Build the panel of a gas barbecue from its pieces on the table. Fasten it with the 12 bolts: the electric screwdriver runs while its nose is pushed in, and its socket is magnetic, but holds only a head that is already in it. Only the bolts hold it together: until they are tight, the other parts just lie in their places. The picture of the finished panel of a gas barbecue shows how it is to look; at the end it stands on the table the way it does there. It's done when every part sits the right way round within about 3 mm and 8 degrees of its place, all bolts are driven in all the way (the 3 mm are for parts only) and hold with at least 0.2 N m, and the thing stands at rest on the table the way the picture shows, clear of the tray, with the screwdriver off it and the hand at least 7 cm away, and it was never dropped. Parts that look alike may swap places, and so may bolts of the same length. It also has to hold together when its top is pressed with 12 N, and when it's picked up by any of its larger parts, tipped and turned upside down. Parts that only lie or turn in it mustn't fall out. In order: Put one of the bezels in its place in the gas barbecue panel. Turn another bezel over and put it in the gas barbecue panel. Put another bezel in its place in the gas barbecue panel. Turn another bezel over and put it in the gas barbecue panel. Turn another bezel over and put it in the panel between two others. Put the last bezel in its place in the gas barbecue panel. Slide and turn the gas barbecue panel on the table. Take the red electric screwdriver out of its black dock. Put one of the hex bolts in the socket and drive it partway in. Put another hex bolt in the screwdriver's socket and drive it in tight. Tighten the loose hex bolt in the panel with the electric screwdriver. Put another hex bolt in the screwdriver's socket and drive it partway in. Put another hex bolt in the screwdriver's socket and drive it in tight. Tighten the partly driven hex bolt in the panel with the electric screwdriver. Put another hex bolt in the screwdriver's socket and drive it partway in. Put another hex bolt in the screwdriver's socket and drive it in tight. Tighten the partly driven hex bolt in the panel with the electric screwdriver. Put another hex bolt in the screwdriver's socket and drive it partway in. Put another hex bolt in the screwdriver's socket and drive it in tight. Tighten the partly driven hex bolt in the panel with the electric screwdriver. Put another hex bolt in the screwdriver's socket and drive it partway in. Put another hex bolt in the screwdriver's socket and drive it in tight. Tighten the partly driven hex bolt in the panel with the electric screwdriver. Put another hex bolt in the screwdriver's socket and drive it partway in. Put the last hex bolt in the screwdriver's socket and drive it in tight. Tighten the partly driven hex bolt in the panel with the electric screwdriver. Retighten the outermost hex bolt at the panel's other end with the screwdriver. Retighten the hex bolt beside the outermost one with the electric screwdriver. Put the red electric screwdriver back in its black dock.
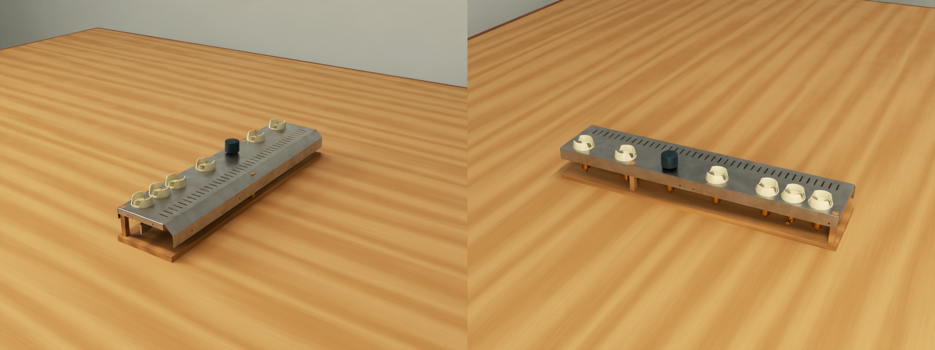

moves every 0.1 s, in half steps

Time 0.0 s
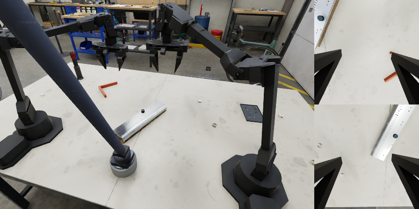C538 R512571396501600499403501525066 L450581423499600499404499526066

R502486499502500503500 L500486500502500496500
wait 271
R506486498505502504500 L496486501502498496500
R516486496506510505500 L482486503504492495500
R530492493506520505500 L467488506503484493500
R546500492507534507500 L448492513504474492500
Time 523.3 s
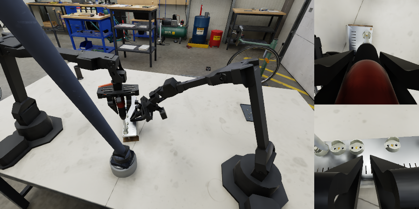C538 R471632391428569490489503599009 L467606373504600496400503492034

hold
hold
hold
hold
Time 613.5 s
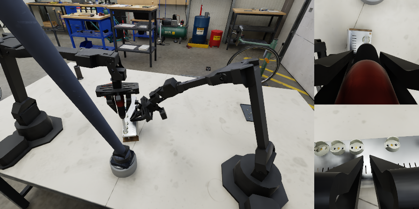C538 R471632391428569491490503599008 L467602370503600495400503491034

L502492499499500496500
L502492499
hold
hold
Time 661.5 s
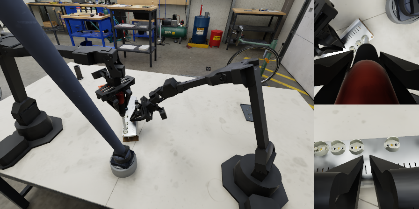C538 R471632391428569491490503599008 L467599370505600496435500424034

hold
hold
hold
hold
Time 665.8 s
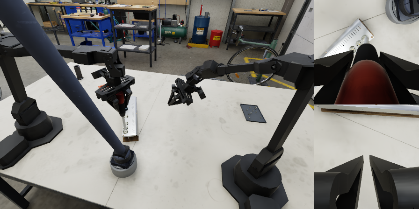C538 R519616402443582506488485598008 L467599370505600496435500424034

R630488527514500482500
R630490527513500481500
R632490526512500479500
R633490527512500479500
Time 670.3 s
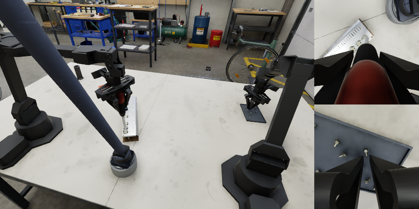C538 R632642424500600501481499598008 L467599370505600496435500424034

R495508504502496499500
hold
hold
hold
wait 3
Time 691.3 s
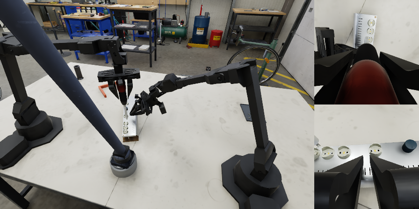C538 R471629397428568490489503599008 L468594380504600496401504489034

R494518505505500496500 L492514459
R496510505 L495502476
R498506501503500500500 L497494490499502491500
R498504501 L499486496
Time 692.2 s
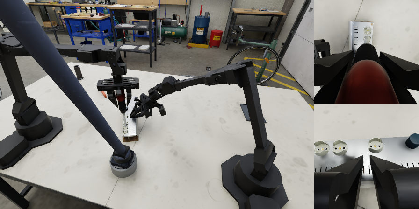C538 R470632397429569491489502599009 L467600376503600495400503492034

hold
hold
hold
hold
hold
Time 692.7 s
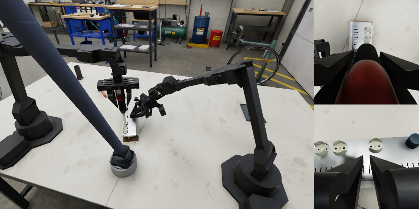C538 R470632397429569491489502599008 L467600376503600495400503492034

hold
hold
hold
hold
hold
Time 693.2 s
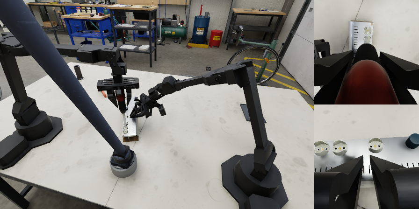C538 R470632397429569491489502599008 L467600376503600495400503492034

hold
hold
hold
hold
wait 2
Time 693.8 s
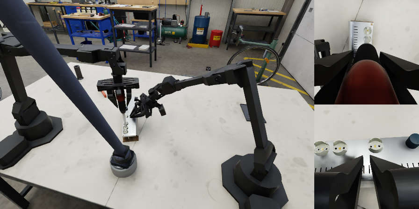C538 R470632397429569491489502599008 L467600376503600495400503492034

hold
hold
hold
hold
hold
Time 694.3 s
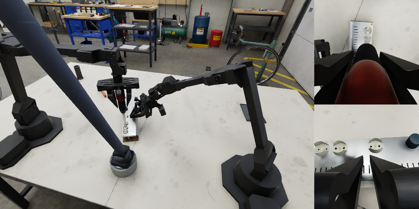C538 R470632397429569491490502599008 L467600376503600495400503492034

hold
L500472500
L498480501500500493500
L498490504499498496500
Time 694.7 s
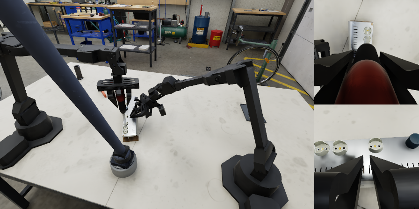C538 R470632397429569491490502599008 L467600376503600495400503492034

L498492504
hold
hold
hold
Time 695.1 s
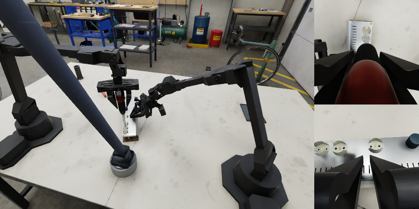C538 R470632397429569491490502599008 L466601376503600495400502491034

hold
hold
hold
hold
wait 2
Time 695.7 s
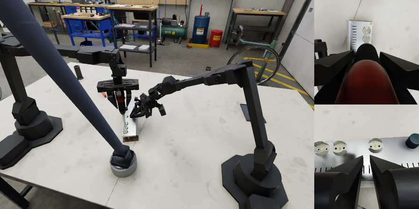C538 R470632397429569491490502599008 L466601376503600495400502491034

hold
hold
hold
hold
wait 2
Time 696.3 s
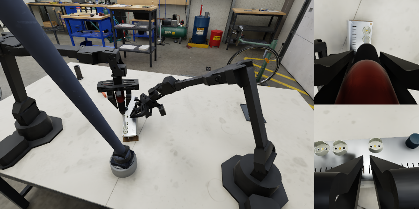C538 R470632397429569491490502599008 L466601376503600495400502491034

hold
hold
hold
hold
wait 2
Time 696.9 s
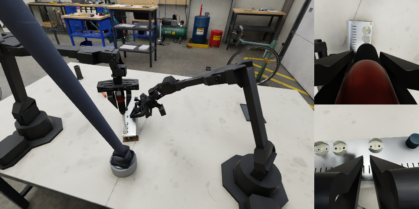C538 R470632397429569491490502599008 L466601376503600495400502491034

hold
hold
hold
hold
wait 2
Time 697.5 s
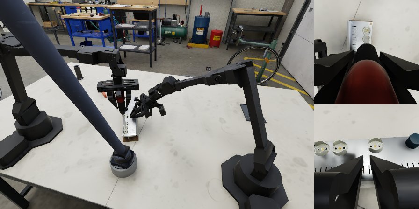C538 R470632397429569491490502599008 L466602376502600495400502491034

L501482502
L501488502
L502494499
L502494499
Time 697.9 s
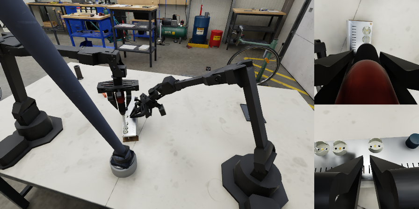C538 R470632397429569491490502599008 L466602376503600495400502491034

hold
hold
hold
hold
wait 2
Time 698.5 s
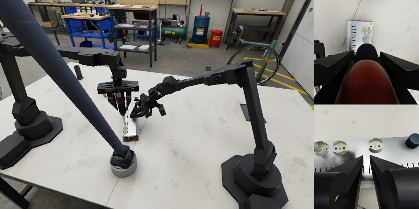C538 R470632397428569491490502599008 L466603376503600495400502491034

hold
hold
hold
hold
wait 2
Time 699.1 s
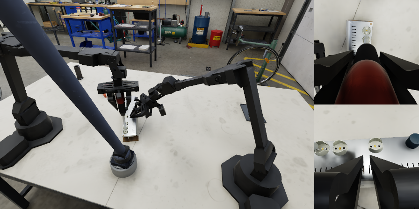C538 R470632397428569491490502599008 L466603376503600495400502491034

hold
hold
hold
hold
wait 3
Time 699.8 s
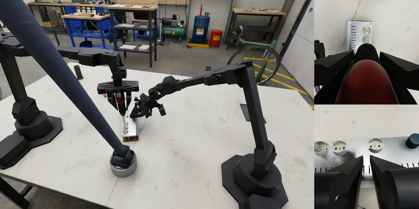C538 R470632397428569491490502599008 L466603376503600495400502491034

hold
hold
hold
hold
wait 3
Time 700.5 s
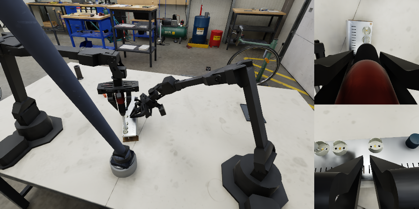C538 R470632397428569491490502599008 L466603376503600495400502491034

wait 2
L501484502
L504488505
L504490505
hold
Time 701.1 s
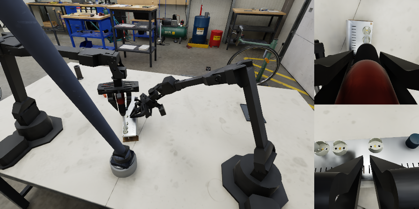C538 R470632397428569491490502599008 L466604376503600495400502491034

hold
hold
hold
hold
hold
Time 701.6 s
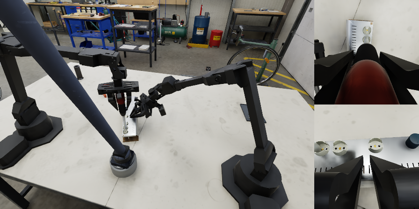C538 R470632397428569491490502599008 L466604376503600495400503491034

hold
hold
hold
hold
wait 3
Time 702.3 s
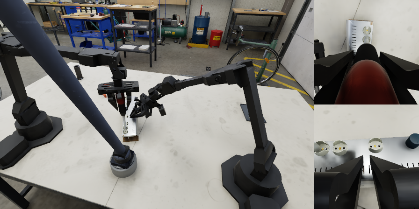C538 R470632397428569491490502599008 L466604376503600495400503491034

hold
hold
hold
hold
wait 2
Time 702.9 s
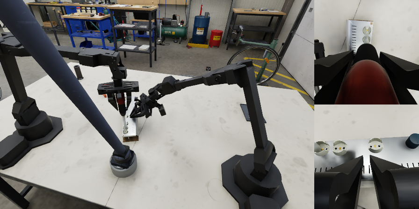C538 R470632397428569491490502599008 L466604376503600495400503491034

hold
hold
hold
hold
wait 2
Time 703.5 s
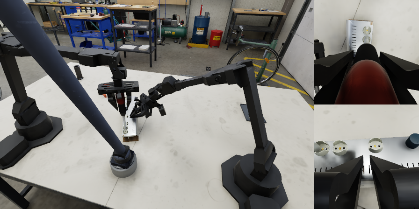C538 R470632397428569491490502599008 L466604376503600495400503491034

hold
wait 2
R500510497 L501490502500500497500
R504518495499498496500 L501496502
R507526493498498494500 L500506500501500502500
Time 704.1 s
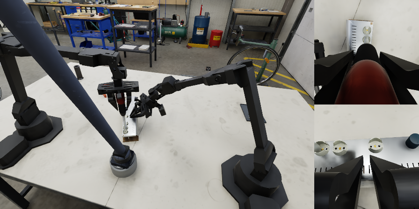C538 R470632397428569491490502599009 L466604376503600495400503491034

R507532490497498492500 L498516501501500504500
R509536489 L497518500
L497516500501500504500
hold
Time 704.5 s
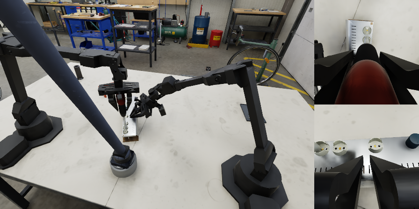C538 R470632397428569491490502599009 L467605376502600495400502491034

hold
hold
L497502500500500503500
L500480500499500496500
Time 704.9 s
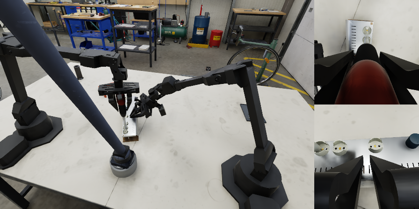C538 R470632397428569491490502599009 L467605376502600495400502491034

L503460500500500490500
L502450499
L503444498500500490500
L504436499
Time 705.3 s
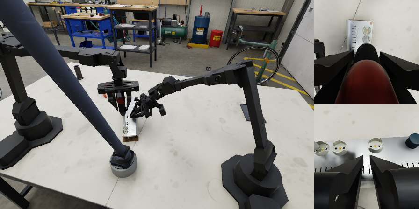C538 R470632397428569491490502599009 L466603376503600495400502491034

L503432500
L502434499
L502440499
L502446499
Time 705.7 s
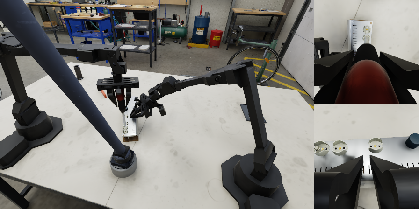C538 R470632397428569491490502599009 L467599376502600495400502491034

hold
hold
hold
hold
hold
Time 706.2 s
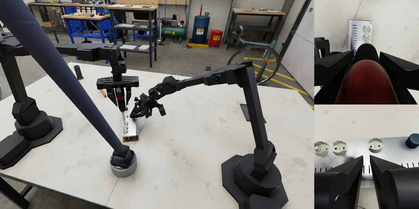C538 R470632397428569491490502599009 L467598376502600495400502491034

hold
hold
hold
hold
hold
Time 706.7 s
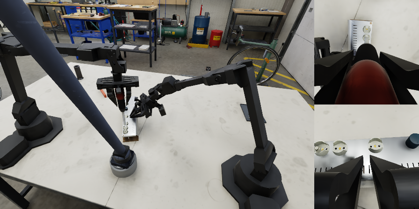C538 R470632397428569491490502599009 L467598376502600495400502491034

hold
hold
hold
hold
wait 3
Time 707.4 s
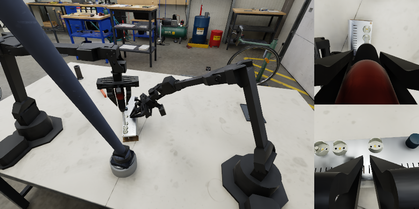C538 R470632397428569491490502599009 L467598376502600495400502491034

hold
hold
hold
hold
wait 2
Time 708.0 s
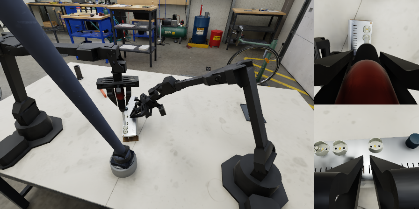C538 R470632397428569491490502599009 L467598376502600495400502491034

hold
hold
hold
hold
hold
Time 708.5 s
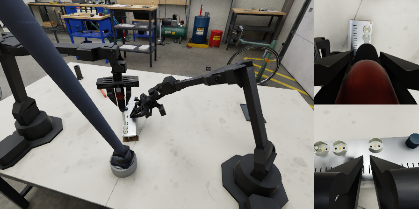C538 R470632397428569491490502599009 L467598376502600495400502491034

hold
hold
hold
hold
hold
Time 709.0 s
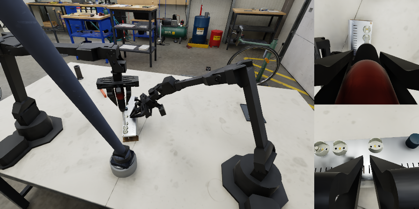C538 R470632397428569491490502599009 L467598376502600495400502491034

hold
hold
hold
hold
hold
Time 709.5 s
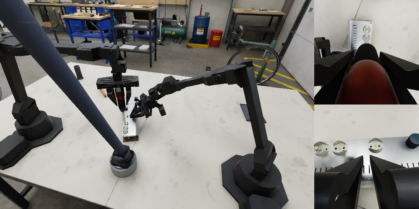C538 R470632397428569491490502599009 L467598376502600495400502491034

hold
hold
hold
hold
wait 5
